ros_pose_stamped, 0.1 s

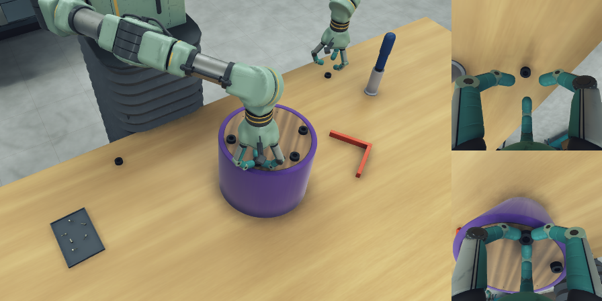R 628 53 189, 4 2 -100, -87 -50 -5, 19, tips 0 -19 132, 15 8 131, -15 8 131. L 298 595 54, 0 0 -100, -50 -86 0, 44, tips 0 30 133, 26 -14 133, -26 -15 133. Base. Camera 1130 -340 973, -56 34 -76, 51 86 0
right_pose: {position: {x: 0.6280, y: 0.0532, z: 0.1890}, orientation: {x: -0.864, y: 0.502, z: -0.015, w: 0.018}}
right_gripper: {position: 0.0191}
right_thumb: {thumb_x: 0.0000, thumb_y: -0.0187, thumb_z: 0.1316}
right_index: {index_x: 0.0151, index_y: 0.0079, index_z: 0.1313}
right_middle: {middle_x: -0.0147, middle_y: 0.0084, middle_z: 0.1313}
left_pose: {position: {x: 0.2975, y: 0.5945, z: 0.0543}, orientation: {x: -0.965, y: 0.261, z: 0.001, w: 0.000}}
left_gripper: {position: 0.0437}
left_thumb: {thumb_x: 0.0000, thumb_y: 0.0301, thumb_z: 0.1326}
left_index: {index_x: 0.0256, index_y: -0.0144, index_z: 0.1327}
left_middle: {middle_x: -0.0261, middle_y: -0.0148, middle_z: 0.1325}
base: {forward: 0.0000, left: 0.0000, turn_left: 0.000}

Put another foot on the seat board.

right_pose: {position: {x: 0.6281, y: 0.0537, z: 0.1876}, orientation: {x: -0.865, y: 0.502, z: -0.014, w: 0.018}}
right_gripper: {position: 0.0234}
right_thumb: {thumb_x: 0.0000, thumb_y: -0.0216, thumb_z: 0.1315}
right_index: {index_x: 0.0169, index_y: 0.0095, index_z: 0.1313}
right_middle: {middle_x: -0.0167, middle_y: 0.0101, middle_z: 0.1314}
left_pose: {position: {x: 0.2979, y: 0.5946, z: 0.0541}, orientation: {x: -0.965, y: 0.261, z: 0.001, w: 0.000}}
left_gripper: {position: 0.0440}
left_thumb: {thumb_x: 0.0000, thumb_y: 0.0293, thumb_z: 0.1327}
left_index: {index_x: 0.0250, index_y: -0.0141, index_z: 0.1323}
left_middle: {middle_x: -0.0261, middle_y: -0.0142, middle_z: 0.1329}
